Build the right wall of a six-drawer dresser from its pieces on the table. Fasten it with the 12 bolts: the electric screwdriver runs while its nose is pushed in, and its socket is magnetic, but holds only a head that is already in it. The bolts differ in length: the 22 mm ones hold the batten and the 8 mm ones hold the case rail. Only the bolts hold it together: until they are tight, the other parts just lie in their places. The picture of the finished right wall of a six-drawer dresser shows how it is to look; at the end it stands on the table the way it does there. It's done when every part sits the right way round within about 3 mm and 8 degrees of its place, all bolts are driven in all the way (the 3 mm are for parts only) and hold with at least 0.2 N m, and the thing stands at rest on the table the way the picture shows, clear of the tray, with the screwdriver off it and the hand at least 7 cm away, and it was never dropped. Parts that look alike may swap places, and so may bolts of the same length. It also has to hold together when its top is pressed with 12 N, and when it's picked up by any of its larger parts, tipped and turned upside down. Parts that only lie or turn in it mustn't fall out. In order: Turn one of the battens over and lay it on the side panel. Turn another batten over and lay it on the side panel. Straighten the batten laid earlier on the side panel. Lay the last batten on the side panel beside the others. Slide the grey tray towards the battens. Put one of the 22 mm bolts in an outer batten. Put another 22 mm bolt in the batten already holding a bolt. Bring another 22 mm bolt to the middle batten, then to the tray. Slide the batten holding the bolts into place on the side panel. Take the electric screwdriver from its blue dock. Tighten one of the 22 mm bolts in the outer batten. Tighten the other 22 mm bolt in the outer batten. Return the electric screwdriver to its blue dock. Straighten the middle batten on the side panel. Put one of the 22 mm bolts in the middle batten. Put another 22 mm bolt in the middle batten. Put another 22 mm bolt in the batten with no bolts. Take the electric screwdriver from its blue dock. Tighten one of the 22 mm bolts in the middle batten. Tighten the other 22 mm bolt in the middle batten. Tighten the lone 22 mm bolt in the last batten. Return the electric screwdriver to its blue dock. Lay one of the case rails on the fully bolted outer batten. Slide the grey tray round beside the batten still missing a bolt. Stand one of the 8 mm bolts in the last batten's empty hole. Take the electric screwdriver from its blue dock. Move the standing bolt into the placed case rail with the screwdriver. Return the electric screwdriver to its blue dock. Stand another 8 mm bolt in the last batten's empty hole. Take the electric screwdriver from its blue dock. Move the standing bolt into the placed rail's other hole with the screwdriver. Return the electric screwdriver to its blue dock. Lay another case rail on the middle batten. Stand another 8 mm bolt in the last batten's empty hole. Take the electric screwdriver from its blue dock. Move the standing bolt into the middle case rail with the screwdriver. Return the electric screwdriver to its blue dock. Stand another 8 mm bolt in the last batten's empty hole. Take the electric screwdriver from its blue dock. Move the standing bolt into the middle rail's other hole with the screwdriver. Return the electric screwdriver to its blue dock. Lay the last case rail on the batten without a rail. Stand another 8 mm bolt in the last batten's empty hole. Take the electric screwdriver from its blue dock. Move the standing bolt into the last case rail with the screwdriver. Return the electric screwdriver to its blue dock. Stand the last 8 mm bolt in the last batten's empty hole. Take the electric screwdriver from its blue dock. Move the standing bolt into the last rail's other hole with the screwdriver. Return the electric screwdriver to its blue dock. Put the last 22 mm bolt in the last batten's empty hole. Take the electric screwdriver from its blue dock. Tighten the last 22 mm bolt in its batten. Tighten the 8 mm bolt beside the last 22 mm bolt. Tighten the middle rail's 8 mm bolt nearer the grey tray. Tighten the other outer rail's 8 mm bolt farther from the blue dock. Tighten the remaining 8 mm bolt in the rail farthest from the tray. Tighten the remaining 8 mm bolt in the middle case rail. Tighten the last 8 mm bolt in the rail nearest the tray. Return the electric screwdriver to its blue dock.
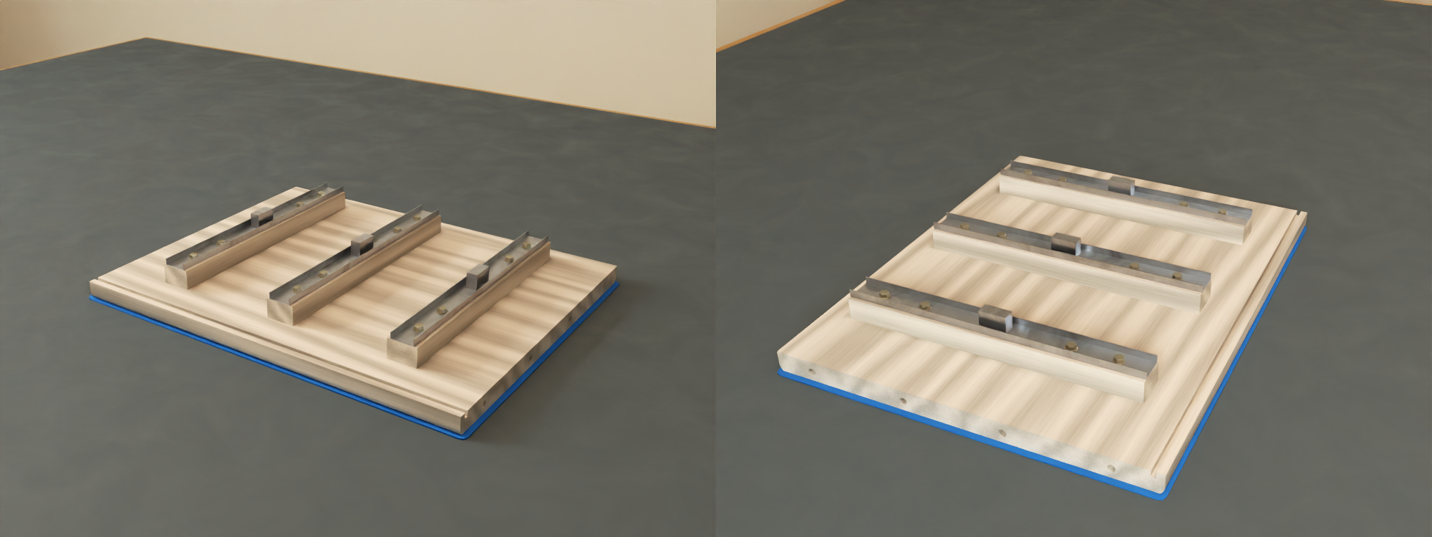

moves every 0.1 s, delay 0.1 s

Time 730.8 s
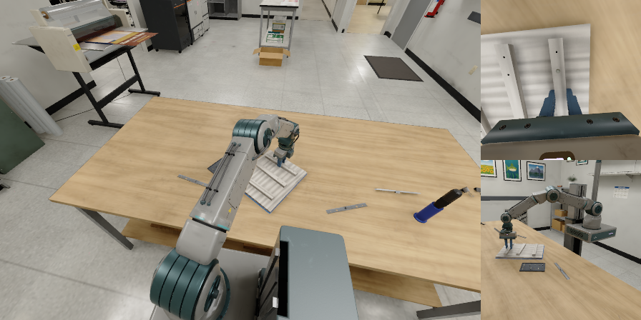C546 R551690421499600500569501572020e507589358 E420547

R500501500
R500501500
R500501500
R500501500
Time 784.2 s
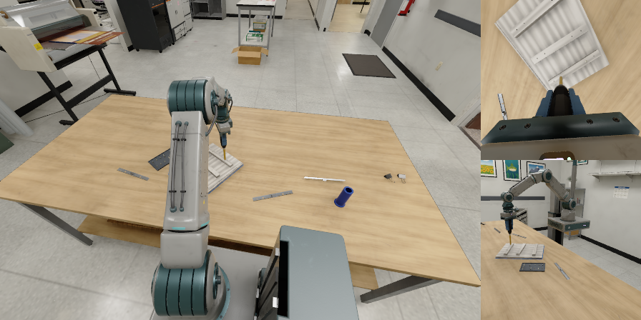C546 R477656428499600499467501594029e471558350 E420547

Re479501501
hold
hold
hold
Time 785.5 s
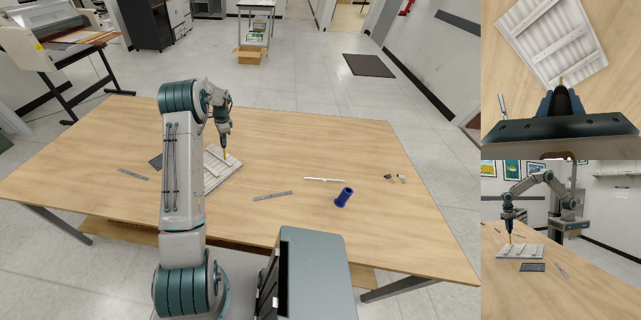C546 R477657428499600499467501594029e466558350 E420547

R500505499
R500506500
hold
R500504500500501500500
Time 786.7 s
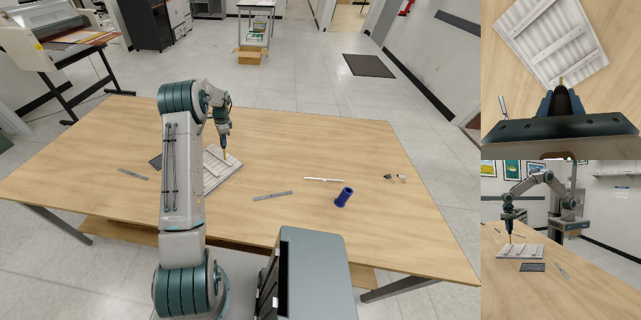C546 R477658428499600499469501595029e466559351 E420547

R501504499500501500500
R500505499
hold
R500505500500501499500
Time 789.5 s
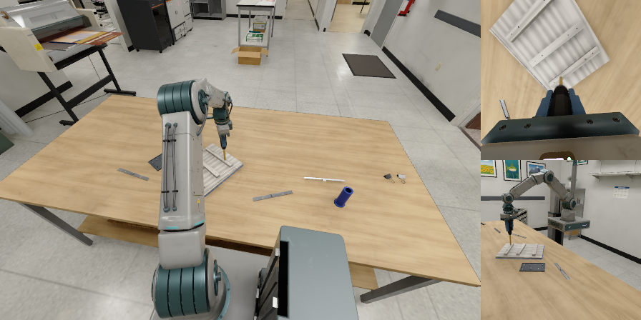C546 R477659428499600499476501597029e465559351 E420547

hold
R500506500500501499500
hold
R500505500
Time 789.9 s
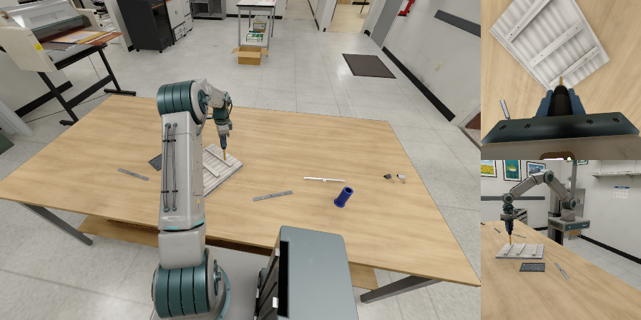C546 R477659428499600499477501597029e465559351 E420547

hold
R500505500500501500500
hold
hold
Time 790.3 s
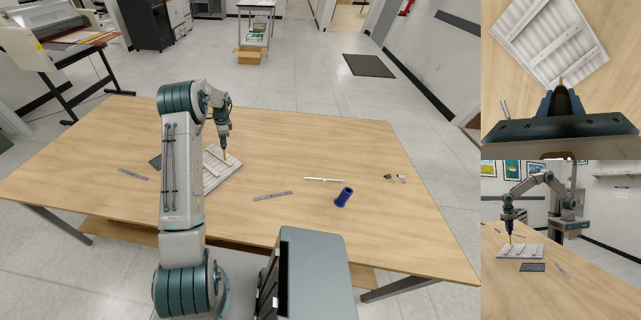C546 R477659428499600499477501597029e465559351 E420547

hold
R500505500500501499500
hold
hold
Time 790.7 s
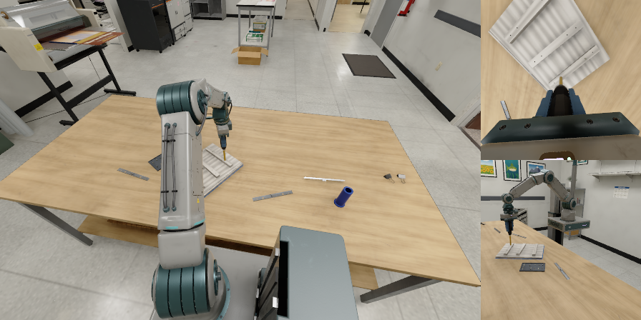C546 R477659428499600499478501598029e465560351 E420547

R501506500
R501506499500501500500
hold
hold
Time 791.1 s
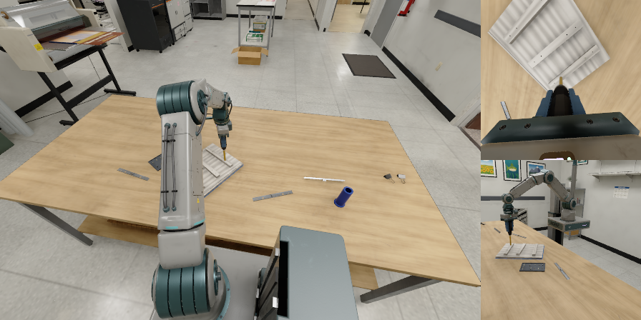C546 R477659428499600499478500598029e465559351 E420547

R500505500
hold
R500505500500501499500
hold
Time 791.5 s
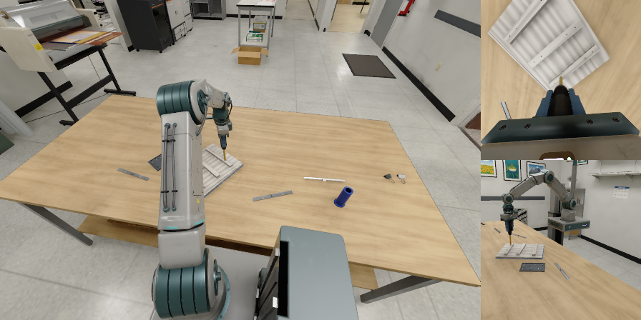C546 R477659428499600499479501598029e465560351 E420547

hold
R501505500500501500500
hold
R500506500
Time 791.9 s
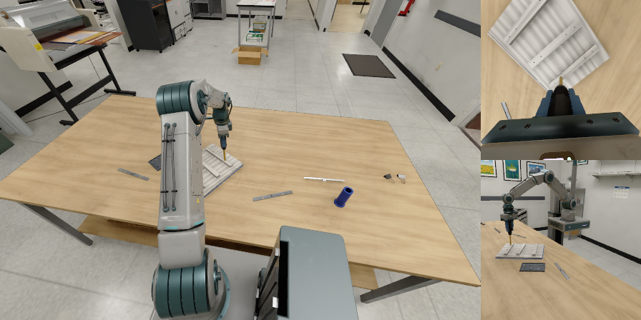C546 R477659428499600499481500598029e465559351 E420547

R500505500500501499500
hold
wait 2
R500506500
R500506500500501499500
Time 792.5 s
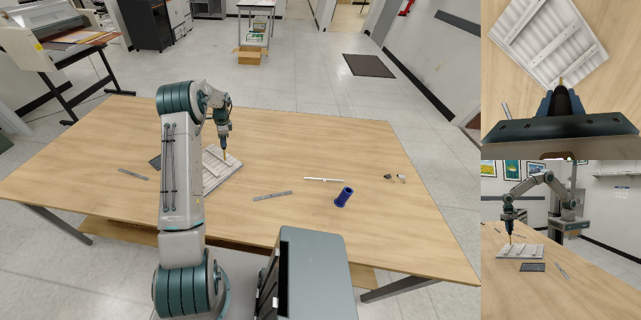C546 R477659428499600499481501598029e465560351 E420547

R500505500
R500505500500501500500
R501505500500501500500
hold
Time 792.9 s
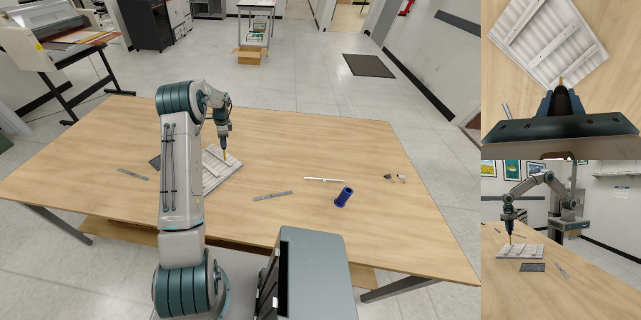C546 R477659428499600499483501598029e464560351 E420547

hold
R500506500500501499500
hold
R500505500
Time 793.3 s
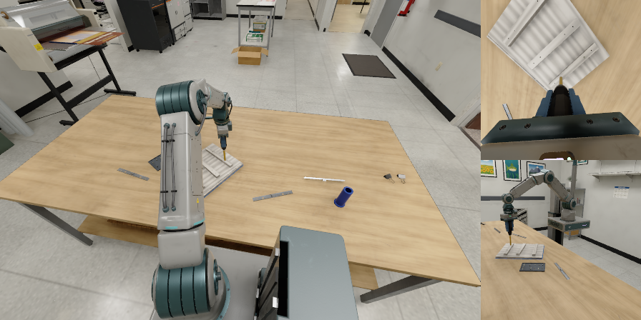C546 R477659428499600499484501599029e464560351 E420547

hold
hold
hold
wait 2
Re466513504
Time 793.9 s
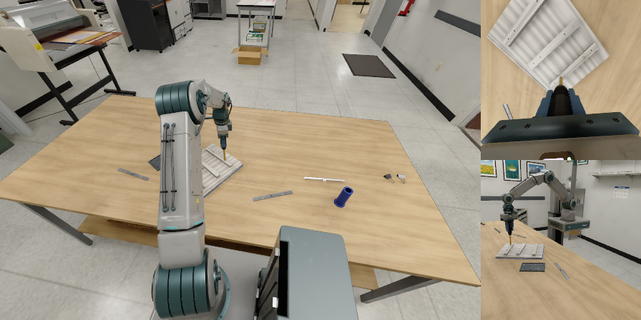C546 R477659428499600499484501599029e464560351 E420547

hold
hold
hold
hold
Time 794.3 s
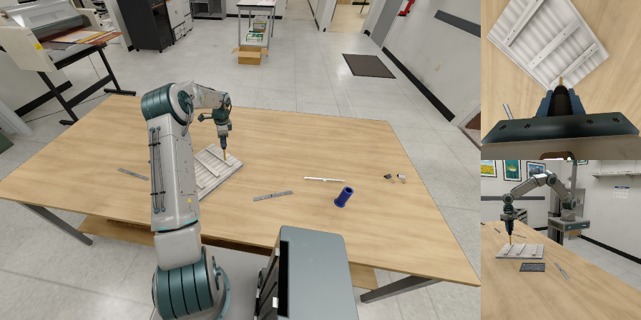C546 R477659428499600499484501599029e456562352 E420547

hold
hold
hold
hold
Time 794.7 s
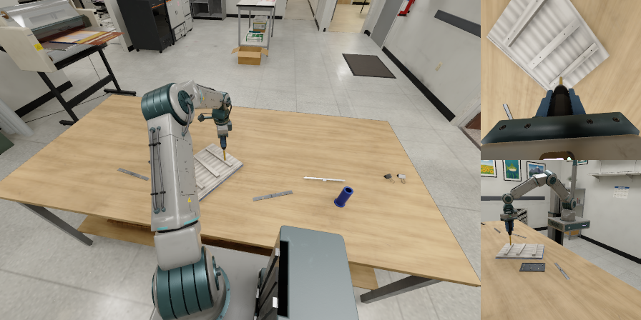C546 R477659428499600499484501599029e456562352 E420547

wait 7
R500504500
R500501500
R500496500
R500492500
R499488500
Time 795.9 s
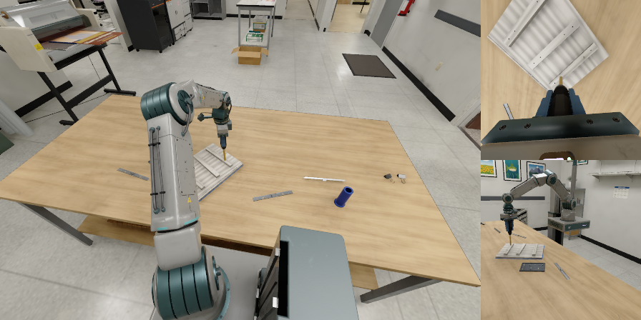C546 R477658428499600499484501599029e456561351 E420547

R498482501
R494484506
R489489513
R483494520
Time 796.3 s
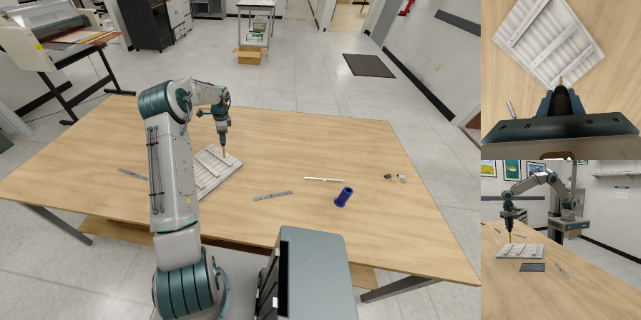C546 R475652429500600499484501599029e455561351 E420547

R479497524
R477499526
R477501525
R480502521
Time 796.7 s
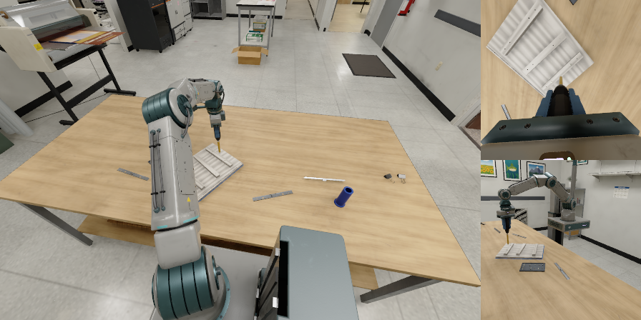C546 R468651438500600499484501599029e454568354 E420547

R485504515
R492504509
R497503504
R499501501
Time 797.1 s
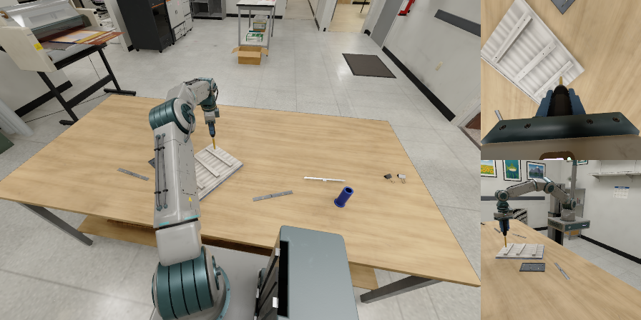C546 R462653444500600499484501599029e454576359 E420547

R500500500
hold
hold
hold
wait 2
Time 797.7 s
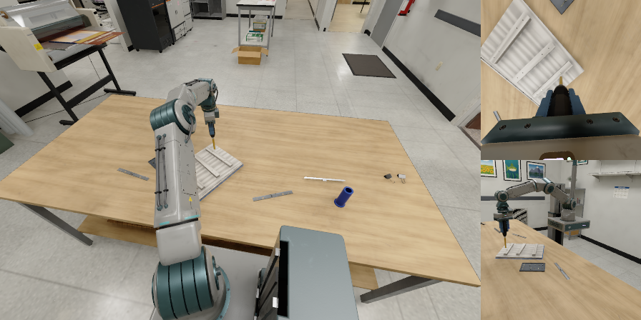C546 R461654445500600499484501599029e453577359 E420547

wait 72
R498500499
R497501499
R495501499
R494501498
R494501498
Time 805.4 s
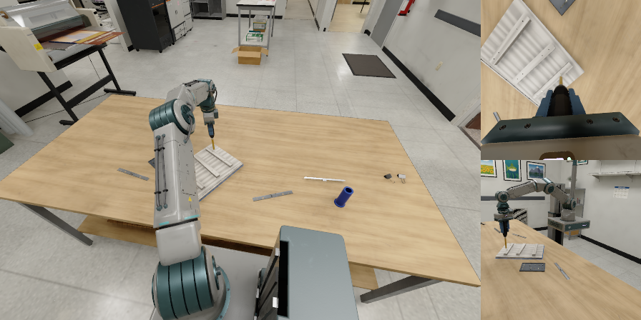C546 R460654444500600499484501599029e452577359 E420547

R495501499
R497501500
R499501500
R500501500
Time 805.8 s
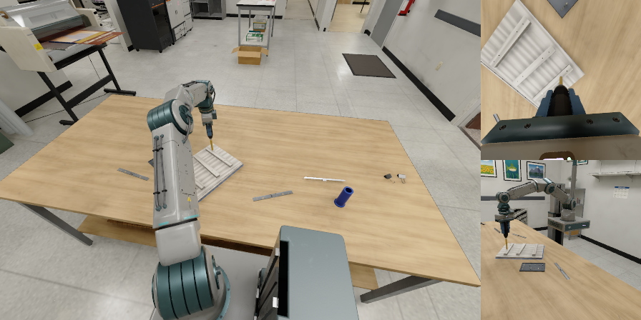C546 R458655444500600499484501599029e452577358 E420547

hold
R500501500
R500501499
R500501499
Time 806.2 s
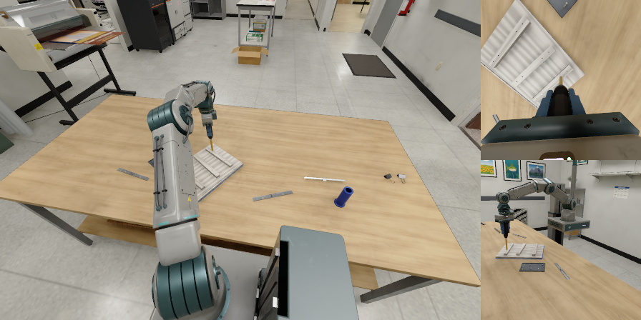C546 R458656444500600499484501599029e452577359 E420547

R500499500
hold
hold
hold
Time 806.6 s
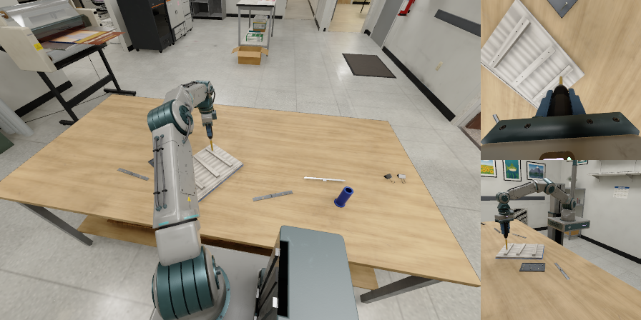C546 R458656444500600499484501599029e452577359 E420547

hold
hold
hold
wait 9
R500500499
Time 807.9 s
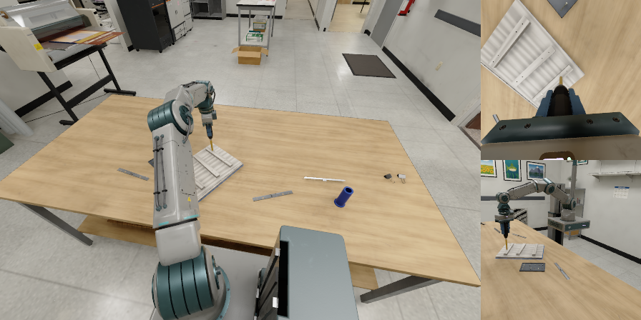C546 R458656444500600499484501599029e452577359 E420547

R501503500500501500500
R500505500
R500506499
hold
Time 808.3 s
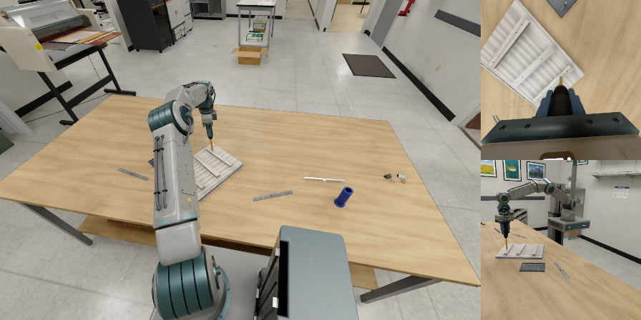C546 R458656445499600499485501599029e452577359 E420547

R501504499500501500500
R500505501
hold
R500504500
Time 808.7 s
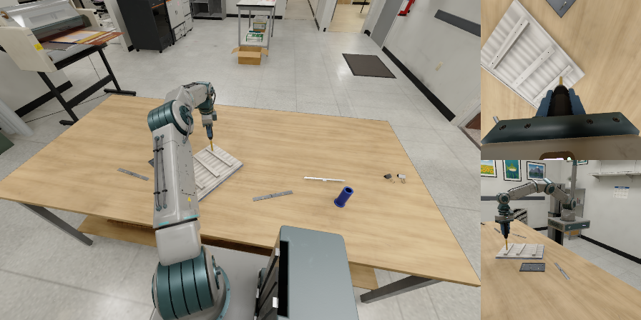C546 R458657444499600499486501599029e452578359 E420547

R500504499500501500500
R500505499
R500505500
hold
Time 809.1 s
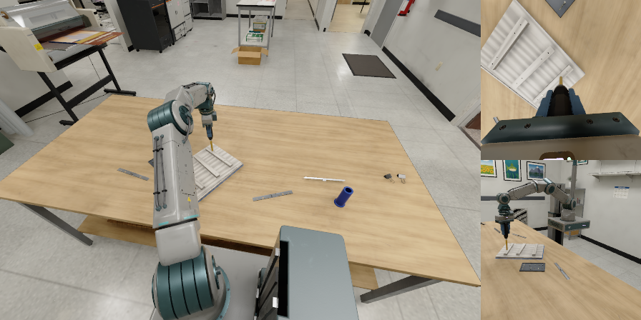C546 R458657444499600500486500599029e451577359 E420547

hold
R500505500500501500500
hold
R500505500500501500500
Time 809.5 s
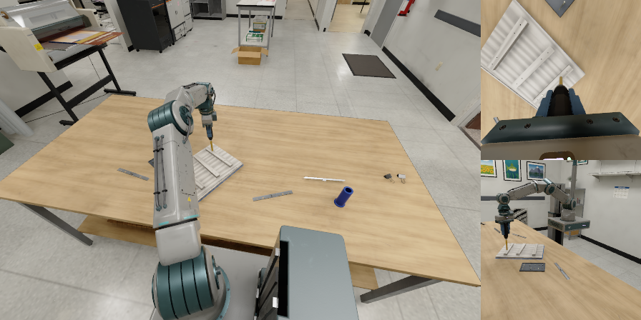C546 R458657444499600499487501599029e452578359 E420547

hold
R500505500500501500500
hold
hold
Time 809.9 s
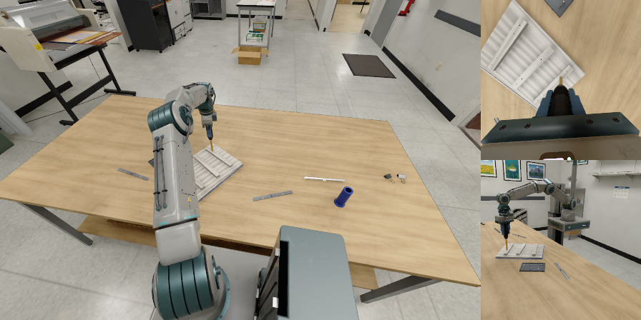C546 R458657444499600499488501599029e451578359 E420547

R500505500500501500500
hold
hold
R500505500
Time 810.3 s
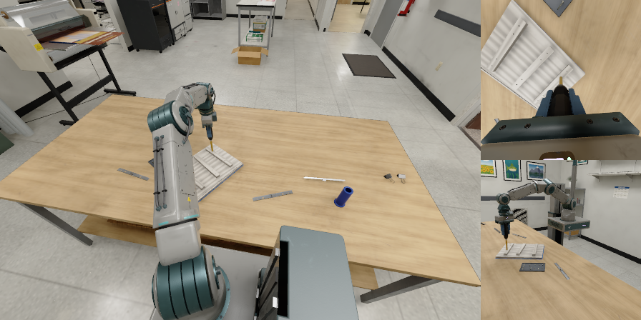C546 R458658444499600499489501599029e451578359 E420547

R500505500500501500500
hold
R500505500
hold
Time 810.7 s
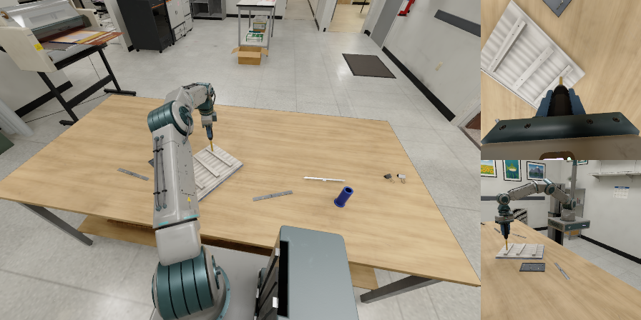C546 R458658444499600499490501599029e451578359 E420547

R500506500500501500500
hold
R500505500
R500505500500501500500
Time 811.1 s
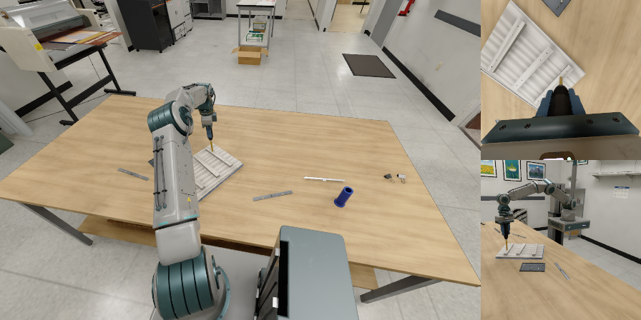C546 R458658444500600499490501600029e451578359 E420547

hold
hold
hold
R500505500500501500500
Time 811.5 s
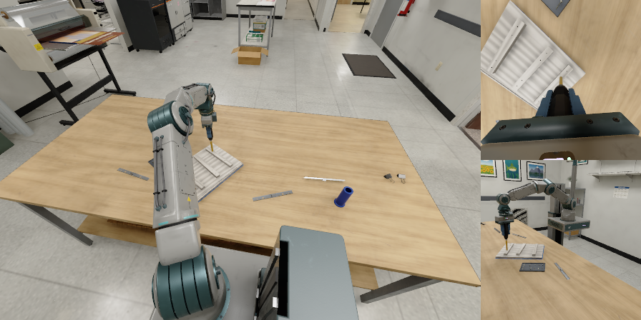C546 R458658444500600499491501600029e451578359 E420547

hold
hold
R500505500500501500500
hold
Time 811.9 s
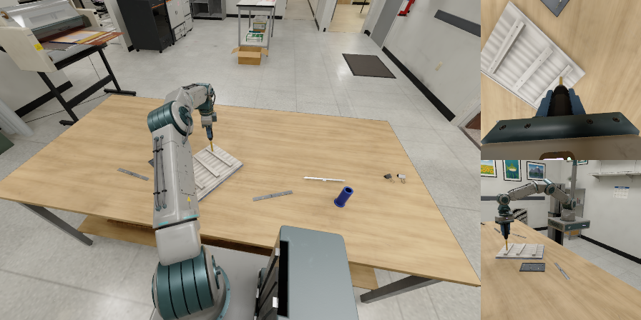C546 R458658444500600499492500600029e451578359 E420547

hold
hold
R500505500500501500500
hold
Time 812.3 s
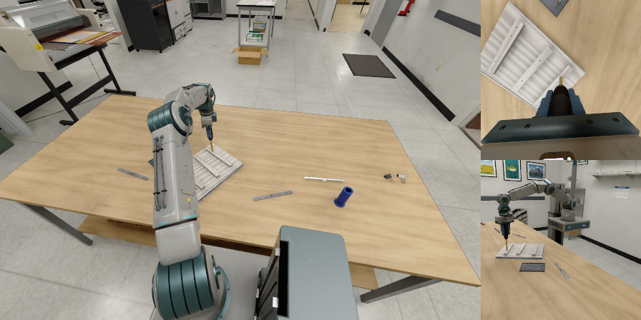C546 R458658444500600499493500600029e451578359 E420547

hold
hold
R500505500500501500500
hold
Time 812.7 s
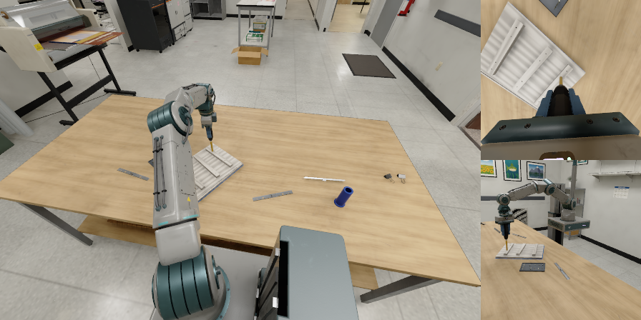C546 R458658444500600499494500600029e451578359 E420547

hold
R500505500500501500500
hold
hold
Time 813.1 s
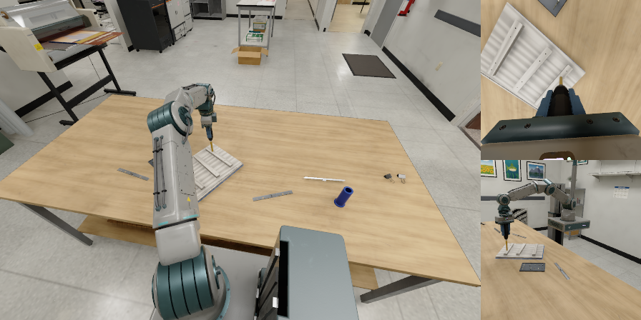C546 R458658444500600500495500600029e451578359 E420547

R501505500
R501505500500501500500
hold
R500505500500501500500
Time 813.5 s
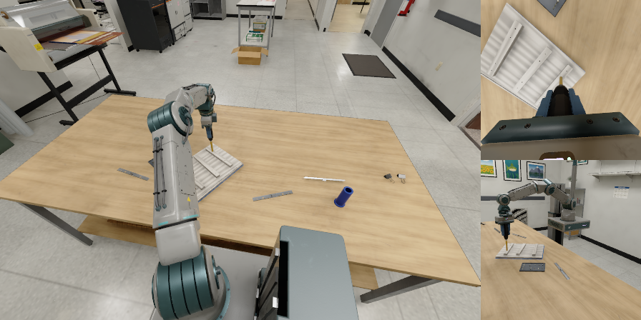C546 R458659444499600500496500600029e451578359 E420547

hold
R500505500500501500500
hold
hold
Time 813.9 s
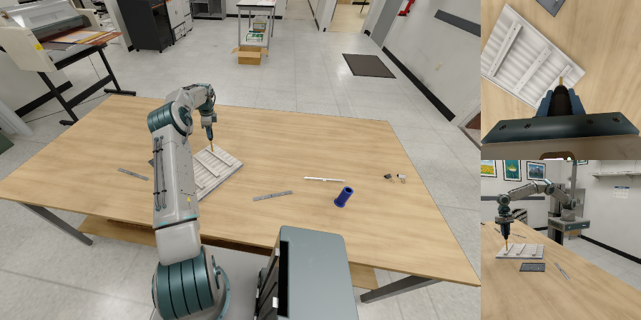C546 R458659444499600499497500600029e451579359 E420547

hold
R500505500500501500500
hold
hold
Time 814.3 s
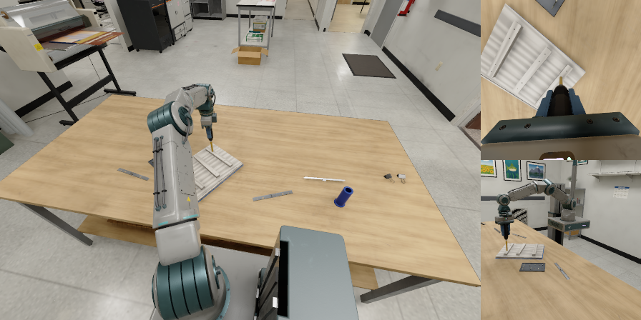C546 R458659445499600500497500600029e451579359 E420547

R500500500500500500500
hold
hold
hold
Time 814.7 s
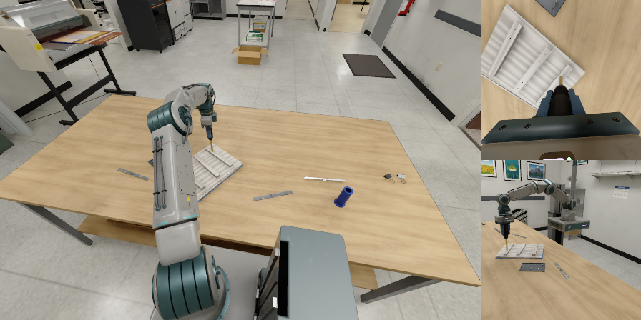C546 R458658444499600500497500600029e451578359 E420547

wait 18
R500501500
R500499500
R500495500
R501489500
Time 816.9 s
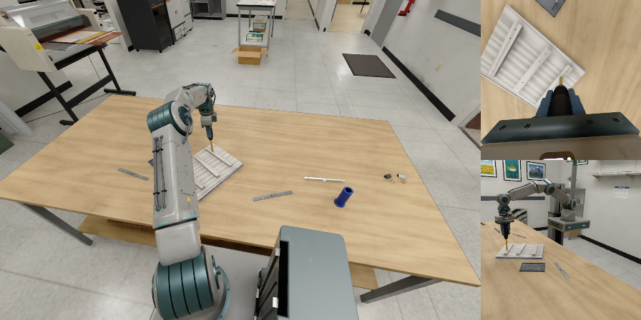C546 R458658444499600499497501600029e451578359 E420547

R506483497
R516482492
R527486487
R539488482
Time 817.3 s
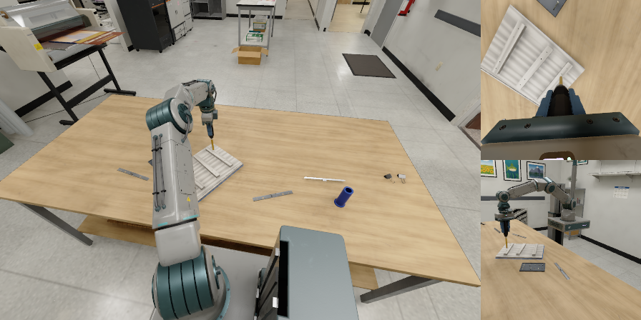C546 R461653443499600500497500600029e452574357 E420547

R546490477
R549491474
R549492474
R549492474
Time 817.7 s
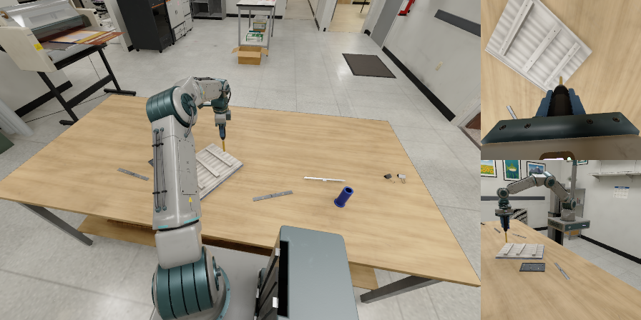C546 R481649433499600500497500600029e460562352 E420547

R550493475
R550493475
R549493475
R549491475
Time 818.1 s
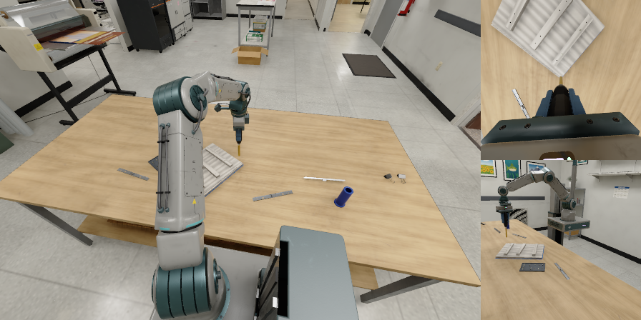C546 R501647423499600500497500600029e468555348 E420547

R550491474
R550491474
R549492474
R548491475
